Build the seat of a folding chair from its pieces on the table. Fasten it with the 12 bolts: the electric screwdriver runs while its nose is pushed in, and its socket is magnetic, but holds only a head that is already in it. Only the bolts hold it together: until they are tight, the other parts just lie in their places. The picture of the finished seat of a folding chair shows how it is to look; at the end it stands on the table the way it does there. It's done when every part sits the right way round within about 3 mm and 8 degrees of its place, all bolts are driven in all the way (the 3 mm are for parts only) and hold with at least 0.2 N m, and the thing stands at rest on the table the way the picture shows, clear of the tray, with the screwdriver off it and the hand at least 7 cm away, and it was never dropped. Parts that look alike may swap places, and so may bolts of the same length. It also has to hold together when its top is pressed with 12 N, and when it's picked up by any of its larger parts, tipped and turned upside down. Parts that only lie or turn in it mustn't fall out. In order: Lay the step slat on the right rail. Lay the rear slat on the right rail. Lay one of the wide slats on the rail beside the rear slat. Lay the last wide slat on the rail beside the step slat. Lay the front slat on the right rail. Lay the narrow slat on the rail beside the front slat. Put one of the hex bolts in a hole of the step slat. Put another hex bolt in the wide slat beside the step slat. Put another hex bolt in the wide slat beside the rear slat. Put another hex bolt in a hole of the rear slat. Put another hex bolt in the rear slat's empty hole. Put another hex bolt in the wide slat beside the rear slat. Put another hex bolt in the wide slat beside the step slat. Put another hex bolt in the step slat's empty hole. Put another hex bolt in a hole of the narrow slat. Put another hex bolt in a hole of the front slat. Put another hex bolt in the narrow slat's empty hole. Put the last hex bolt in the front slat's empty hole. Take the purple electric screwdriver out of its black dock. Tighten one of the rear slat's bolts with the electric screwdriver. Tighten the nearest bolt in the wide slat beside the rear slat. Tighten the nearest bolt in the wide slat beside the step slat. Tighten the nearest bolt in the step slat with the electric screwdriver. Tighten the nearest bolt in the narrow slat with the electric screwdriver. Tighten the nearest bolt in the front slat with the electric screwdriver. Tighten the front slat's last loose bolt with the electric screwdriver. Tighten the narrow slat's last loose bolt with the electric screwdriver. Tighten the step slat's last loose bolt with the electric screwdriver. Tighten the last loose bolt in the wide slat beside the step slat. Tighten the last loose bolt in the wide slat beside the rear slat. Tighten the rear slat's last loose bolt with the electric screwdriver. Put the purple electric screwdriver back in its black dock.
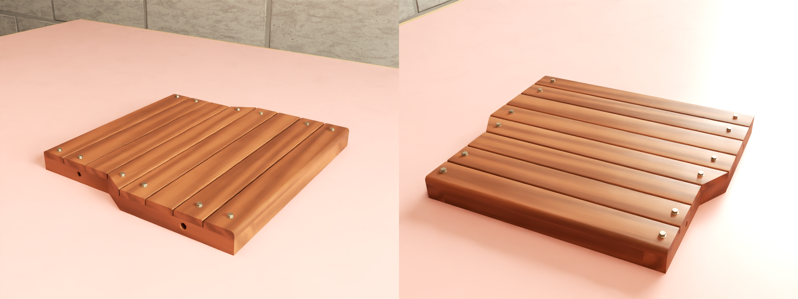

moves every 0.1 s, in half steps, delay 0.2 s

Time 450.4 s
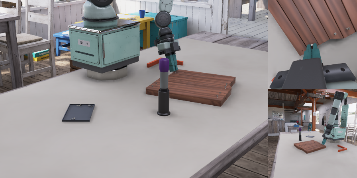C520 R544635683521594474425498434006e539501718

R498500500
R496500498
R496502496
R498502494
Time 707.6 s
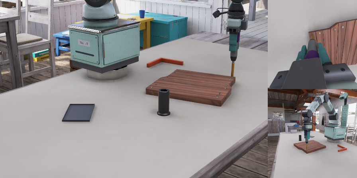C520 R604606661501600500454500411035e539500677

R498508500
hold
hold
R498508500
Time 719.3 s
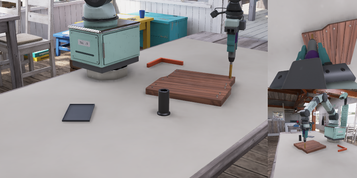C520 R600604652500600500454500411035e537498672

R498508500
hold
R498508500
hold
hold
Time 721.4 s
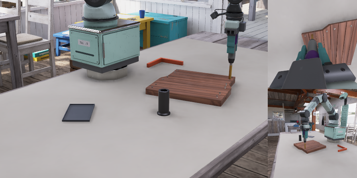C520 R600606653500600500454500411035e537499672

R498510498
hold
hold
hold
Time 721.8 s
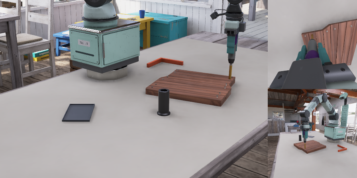C520 R600606653500600500454500411035e537499672

hold
hold
hold
hold
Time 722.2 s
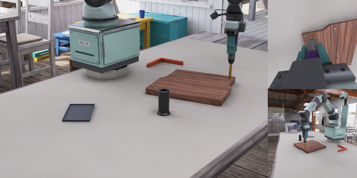C520 R600606653500600500454500411035e537499672

hold
R500510498
hold
R498506498
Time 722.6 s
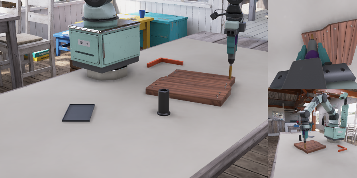C520 R600606653500600500454500411035e537499672

R498506498
R498508498
hold
hold
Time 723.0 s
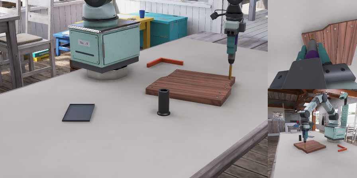C520 R600606653500600500454500411035e537499672

R498508498
hold
hold
R498510498
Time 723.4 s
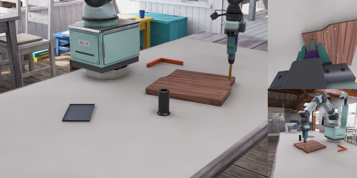C520 R600606653500600500454500411035e537499672

hold
R498508498
hold
hold
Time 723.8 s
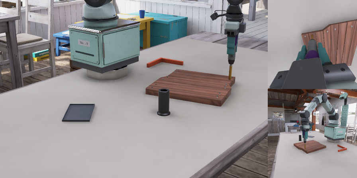C520 R600607653500600500454500411035e538499672

hold
R498508498
hold
hold
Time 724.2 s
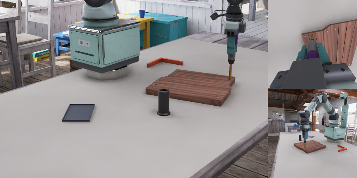C520 R600607653500600500454500411035e538499672

hold
hold
R498508500
hold
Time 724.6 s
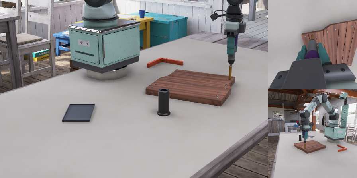C520 R600607653501600500454500411035e537499671

hold
R498508498
hold
hold
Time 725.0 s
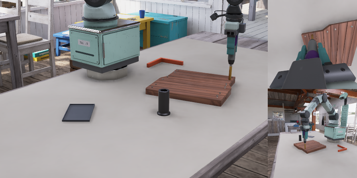C520 R600607653500600500454500411035e538499672

hold
R498510498
hold
R498508498
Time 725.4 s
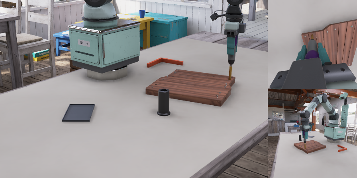C520 R600607653500600500454500411035e538499672

hold
hold
hold
hold
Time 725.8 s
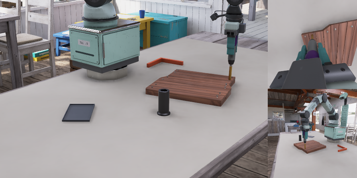C520 R600607653500600500454500411035e538499672

Re500504494
hold
hold
hold
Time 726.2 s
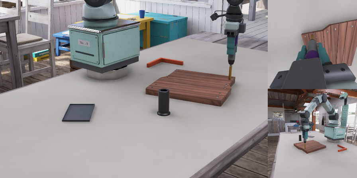C520 R600607653500600500454500411035e538499671

hold
hold
hold
hold
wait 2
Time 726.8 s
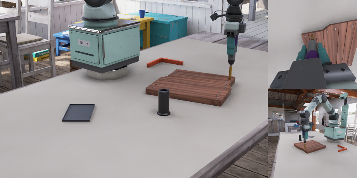C520 R600607653500600500454500411035e537499671

hold
hold
hold
hold
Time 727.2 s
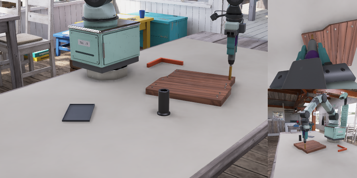C520 R600607653500600500454500411035e537499671

hold
R498504498
R498498498498496500500
R500494500498494500500
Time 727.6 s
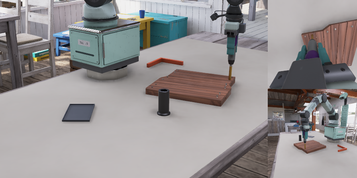C520 R600607653500600500454500411035e537499671

R500492500498494500500
R500486500498494500500
R500478498
R495478490500500502500
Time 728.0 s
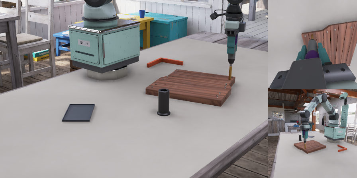C520 R600606653501600500457500410035e537499671

R490484479500502500500
R483490461500504500500
R478494443502506500500
R473498438502506500500
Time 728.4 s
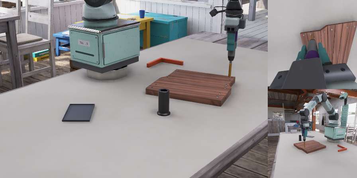C520 R599602649500600499458499409035e535497670

R472500442500504500500
R479500459
R490500479500502500500
R498502494
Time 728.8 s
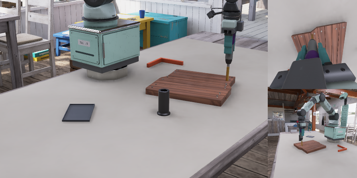C520 R594602638500600500454500411035e532496664

hold
R500500500
R500500500
hold
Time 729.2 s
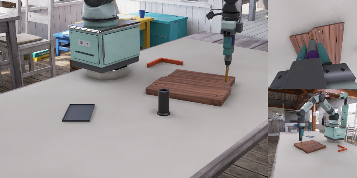C520 R593603636500600500454500411035e532496662

hold
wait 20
R500502500
R500506500
R500510500
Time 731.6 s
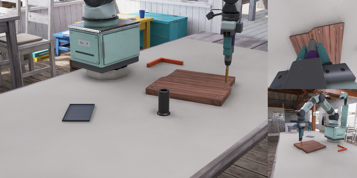C520 R593603636500600500454500411035e532496662

R500510500
R500510500
R500512500
hold
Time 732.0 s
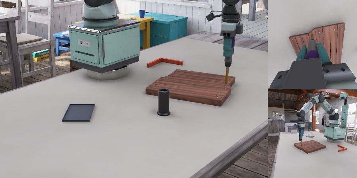C520 R593604636500600500454500411035e532497662

R498508500
hold
hold
R498508500
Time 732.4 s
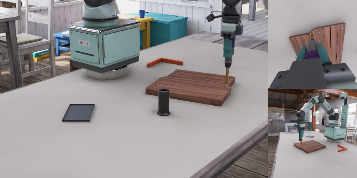C520 R593605636500600500454500411035e533498661

hold
hold
R498508500
R498510498
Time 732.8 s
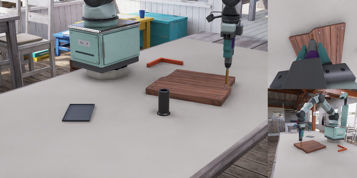C520 R593605636500600500454500411035e533498661

hold
hold
R498508500
hold
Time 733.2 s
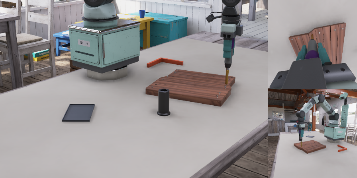C520 R593605635500600501454501411035e533498661

hold
hold
hold
hold
